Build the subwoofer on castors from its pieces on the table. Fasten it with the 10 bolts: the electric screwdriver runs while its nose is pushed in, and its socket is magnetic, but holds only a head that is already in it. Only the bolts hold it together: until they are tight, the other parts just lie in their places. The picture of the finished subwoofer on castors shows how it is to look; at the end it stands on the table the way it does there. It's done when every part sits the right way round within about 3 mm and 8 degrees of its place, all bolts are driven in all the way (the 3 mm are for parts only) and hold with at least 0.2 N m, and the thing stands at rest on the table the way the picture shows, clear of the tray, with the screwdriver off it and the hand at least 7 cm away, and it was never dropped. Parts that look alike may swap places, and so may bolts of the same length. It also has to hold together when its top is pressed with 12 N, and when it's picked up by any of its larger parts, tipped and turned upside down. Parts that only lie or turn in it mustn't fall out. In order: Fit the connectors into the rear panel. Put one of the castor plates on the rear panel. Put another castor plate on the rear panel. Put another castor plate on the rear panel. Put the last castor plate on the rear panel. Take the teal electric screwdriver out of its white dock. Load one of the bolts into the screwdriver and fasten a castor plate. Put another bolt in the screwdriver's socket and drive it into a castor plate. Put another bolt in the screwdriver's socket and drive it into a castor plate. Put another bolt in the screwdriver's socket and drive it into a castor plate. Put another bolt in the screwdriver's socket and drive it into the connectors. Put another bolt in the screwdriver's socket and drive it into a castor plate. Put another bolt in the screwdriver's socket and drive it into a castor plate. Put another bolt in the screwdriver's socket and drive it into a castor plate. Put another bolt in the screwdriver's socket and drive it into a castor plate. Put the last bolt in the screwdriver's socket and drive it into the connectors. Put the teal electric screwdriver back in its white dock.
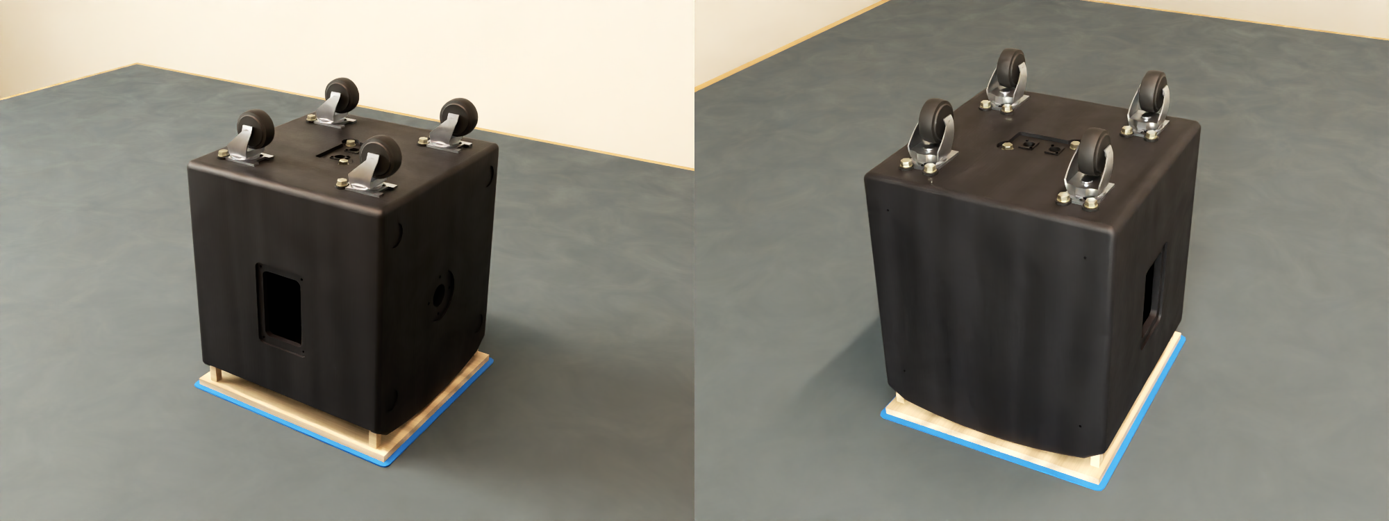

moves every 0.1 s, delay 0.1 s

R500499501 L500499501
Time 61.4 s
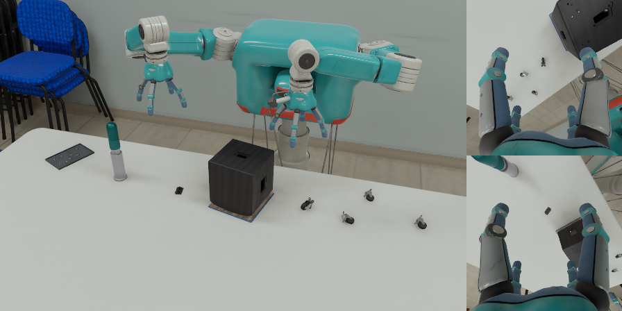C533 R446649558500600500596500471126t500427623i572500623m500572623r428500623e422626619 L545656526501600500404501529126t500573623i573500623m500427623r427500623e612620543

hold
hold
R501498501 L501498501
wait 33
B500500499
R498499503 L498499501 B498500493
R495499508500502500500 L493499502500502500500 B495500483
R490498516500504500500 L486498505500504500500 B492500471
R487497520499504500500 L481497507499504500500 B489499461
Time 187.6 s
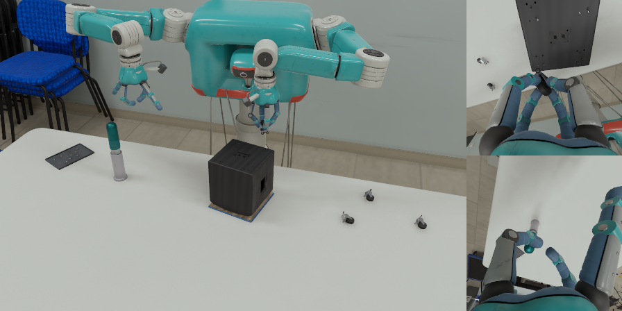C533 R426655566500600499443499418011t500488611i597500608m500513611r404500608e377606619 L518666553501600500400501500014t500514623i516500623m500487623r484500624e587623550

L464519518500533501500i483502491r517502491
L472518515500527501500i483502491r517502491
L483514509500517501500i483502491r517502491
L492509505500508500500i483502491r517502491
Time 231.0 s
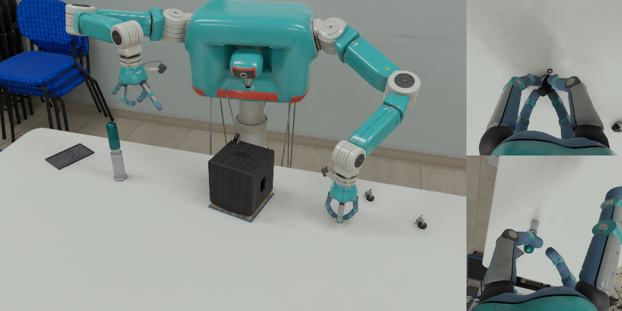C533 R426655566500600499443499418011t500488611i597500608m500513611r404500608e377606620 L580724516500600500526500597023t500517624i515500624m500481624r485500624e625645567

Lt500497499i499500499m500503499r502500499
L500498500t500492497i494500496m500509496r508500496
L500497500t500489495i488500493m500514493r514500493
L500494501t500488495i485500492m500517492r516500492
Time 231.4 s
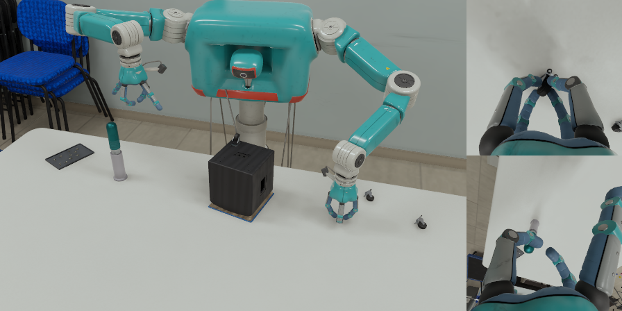C533 R426655566500600499443499418011t500488611i597500608m500513611r404500608e377606620 L580724516500600500526500597020t500515623i514500623m500482623r486500623e625645566

L501491501t500488495
L501489501r515500492
L501489501
L500492501
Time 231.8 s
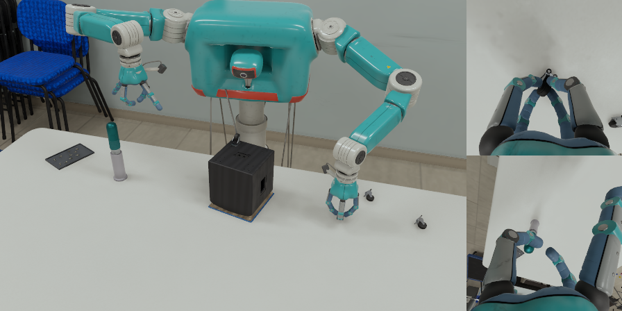C533 R426655566500600499443499418011t500488611i597500608m500513611r404500608e377606620 L580720516500600500526500597019t500515624i513500622m500482623r486500623e626643567

L500495500
hold
hold
L500498501
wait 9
Lt500488494
hold
hold
hold
hold
Li487500493
L498496501500498500500
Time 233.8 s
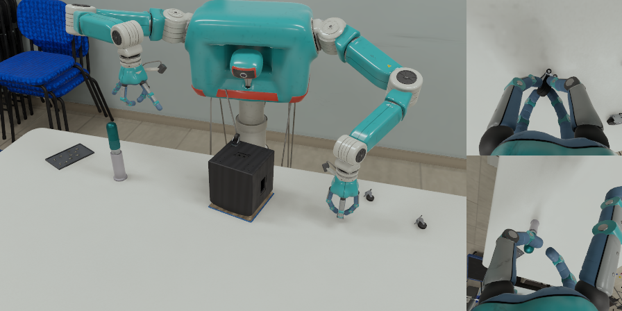C533 R426655566500600499443499418011t500488611i597500608m500513611r404500608e377606620 L580719516500600500526500597019t500515624i513500622m500482623r486500623e627643567

L493491502500493500500
L486484504499486500500
L478475506499475500500
L471468509500467500500
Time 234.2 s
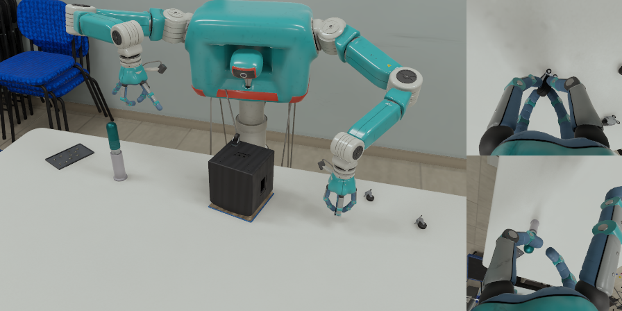C533 R426655566500600499443499418011t500488611i597500608m500513611r404500608e377606620 L575715517501600499511501599019t500515624i513500622m500482623r486500623e625641565

L466464510501463500500
L464463511500462500500
L464463510500461500500
L465463509500461500500
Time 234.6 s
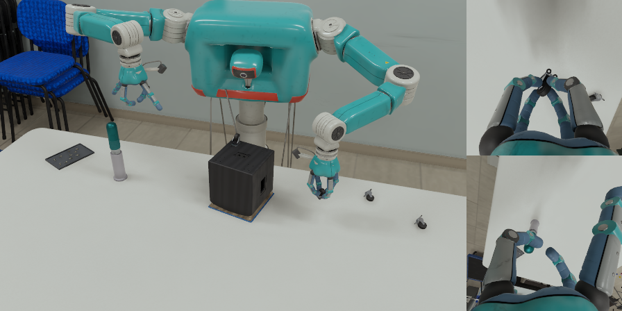C533 R426655566500600499442499418011t500488611i597500608m500513611r404500608e377606620 L561700521501600499457501590019t500515624i513500622m500482623r486500623e619637561

L466463508500460500500
L466464509500461500500
L465464511500461500500
L464466512500461500500
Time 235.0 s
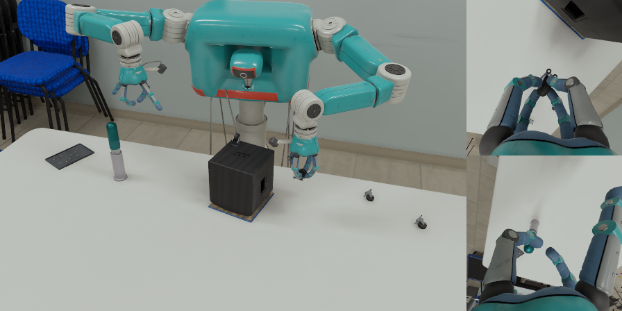C533 R426655566500600499443499418011t500488611i597500608m500513611r404500608e377606620 L546685524501600500414501551019t500515624i513500622m500482623r486500623e609633555

L462472513500461500500
L458480513500460500500
L455488514500460501500
L452494514500461501500
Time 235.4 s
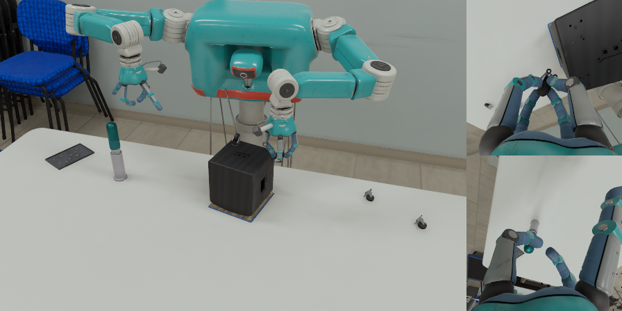C533 R426655566500600499443499418011t500488611i597500608m500513611r404500608e377606620 L528675529501600500400501495019t500515624i513500622m500482623r486500623e594630551

L451497513500461500500
L451499513500461500500
L452500514500461500500
L456500513499463500500
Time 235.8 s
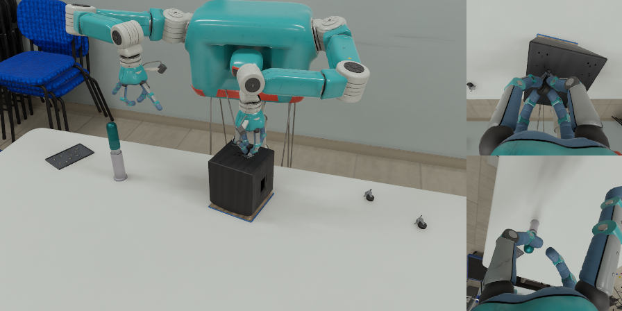C533 R426655566500600499442499418011t500488611i597500608m500513611r404500608e377606620 L507675535500600501419501441019t500515624i513500622m500482623r486500623e574630551

L462502512499469500500
L472503509500477501500
L485503505500487501500
L494502502
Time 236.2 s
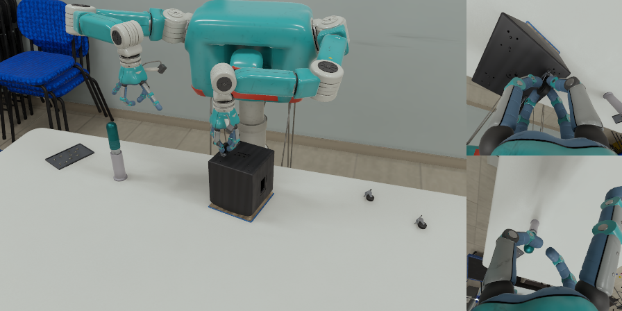C533 R426655566500600499442499418011t500488611i597500608m500513611r404500608e377606620 L492677539500600501450501413019t500515624i513500622m500482623r486500623e562631553

L499501501499499500500
Lt500488493
L501498501500500500500
hold
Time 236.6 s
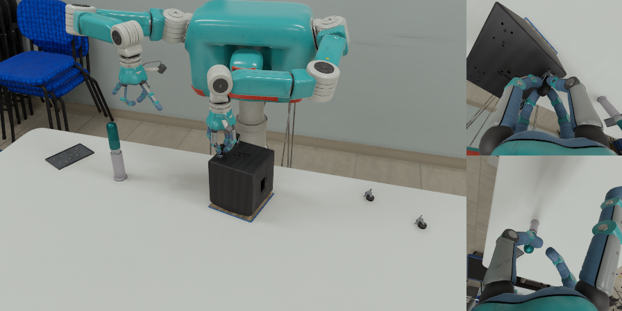C533 R426655566500600499443499418011t500488611i597500608m500513611r404500608e377606620 L491678539500600500452500412019t500515623i513500622m500482623r486500623e562631554

Lt500488494
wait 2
L500498500
hold
Li487500494
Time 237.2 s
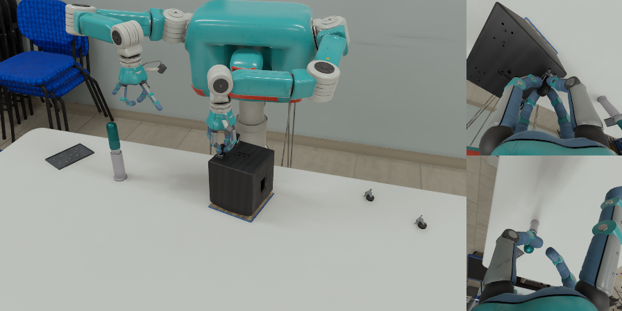C533 R426655566500600499443499418011t500488611i597500608m500513611r404500608e377606620 L491678539500600500452500412019t500515623i513500622m500482623r486500623e562631554

hold
hold
Li487500493
hold
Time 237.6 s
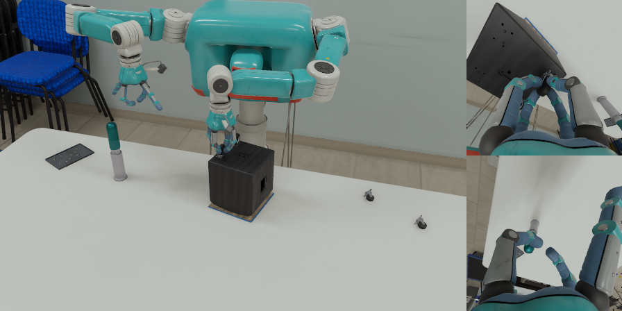C533 R426655566500600499443499418011t500488611i597500608m500513611r404500608e377606620 L491678539500600500452500412019t500515623i513500623m500482623r486500623e561631554

hold
hold
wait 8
L499500502
L499503503
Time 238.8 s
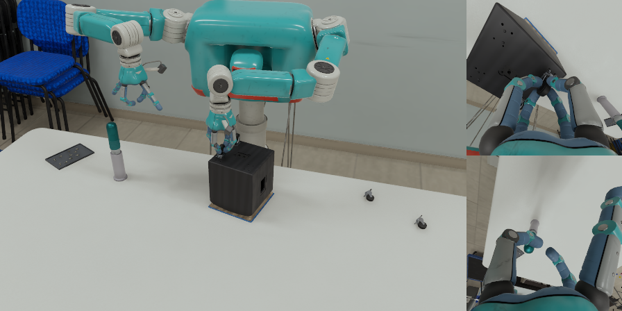C533 R426655566500600499443499418011t500488611i597500608m500513611r404500608e377606620 L491678539500600500452500412019t500515623i513500623m500482623r486500623e561631554

L499504502
L499503501
L499503501
L500504501
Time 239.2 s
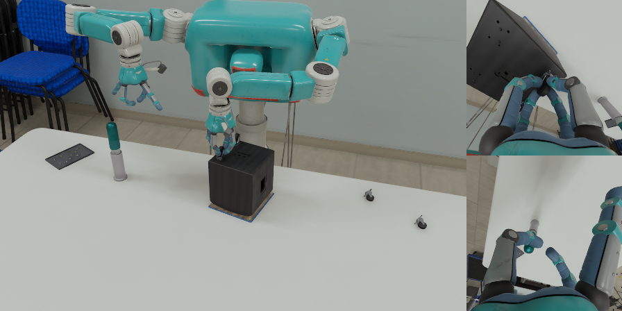C533 R426655566500600499443499418011t500488611i597500608m500513611r404500608e377606620 L490680539500600500452500412019t500515623i513500623m500482623r486500623e561633554

L500504501
L500498501
hold
hold
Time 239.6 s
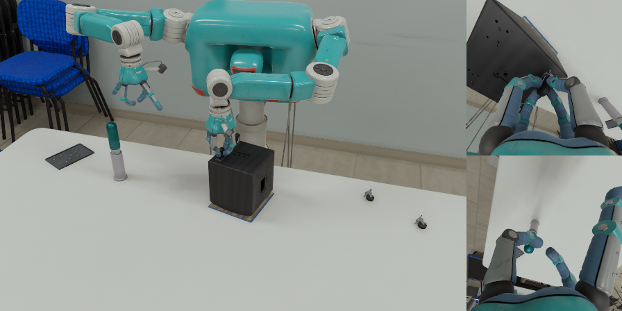C533 R426655566500600499443499418011t500488611i597500608m500513611r404500608e377606620 L490681539500600500452500412019t500514623i513500623m500482623r486500623e561633554

hold
hold
hold
hold
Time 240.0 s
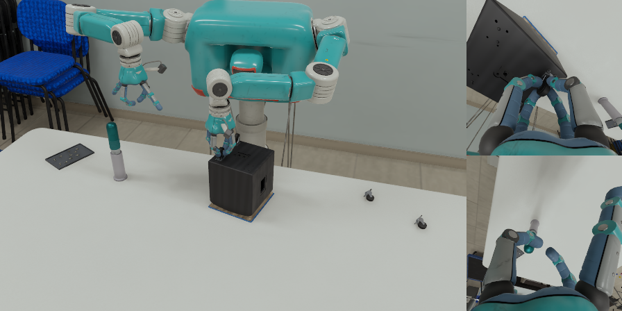C533 R426655566500600499443499418011t500488611i597500608m500513611r404500608e377606620 L490681539500600500452500412019t500515623i513500623m500482623r486500623e561633554

hold
hold
hold
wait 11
L500499502
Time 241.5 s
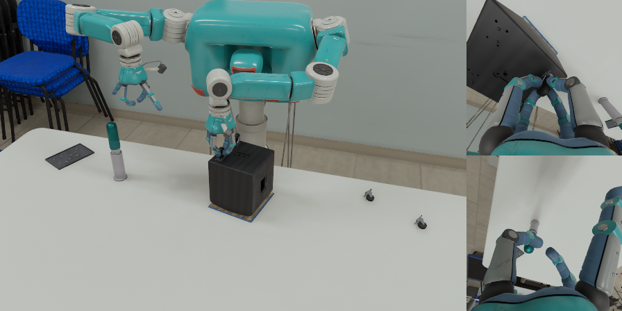C533 R426655566500600499443499418011t500488611i597500608m500513611r404500608e377606620 L490681539500600500452500412019t500515623i513500623m500482623r486500623e561633554

L500500502
hold
L499501501r514500493
hold
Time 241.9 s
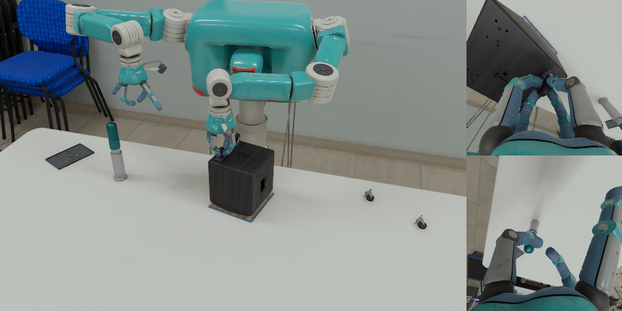C533 R426655566500600499443499418011t500488611i597500608m500513611r404500608e377606620 L490681539500600500452500412019t500514623i513500622m500482623r487500623e561633554

L500500501
L501500501
hold
hold
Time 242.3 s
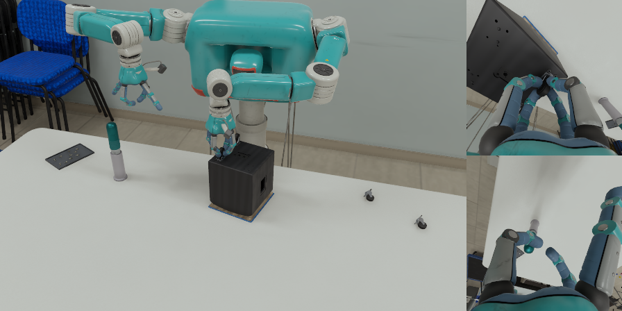C533 R426655566500600499443499418011t500488611i597500608m500513611r404500608e377606620 L491681539500600500452500412019t500514623i513500622m500482623r487500623e561633554

L500500502
hold
L500500501
Lm501516492
hold
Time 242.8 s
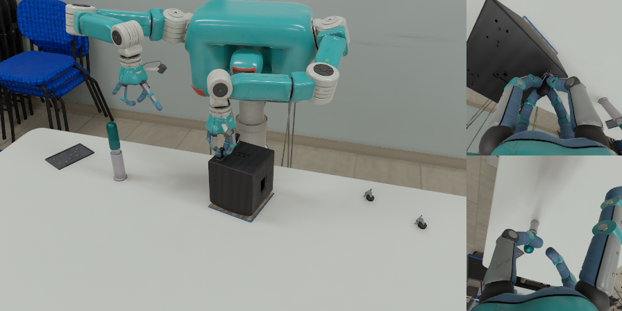C533 R426655566500600499443499418011t500488611i597500608m500513611r404500608e377606620 L491681539500600500452500412019t500514623i513500622m500482623r487500623e561633554

Lm501516492
Lm501517492
Lm501517492e500490499
Lm501516492
R500499501 Lm501516492
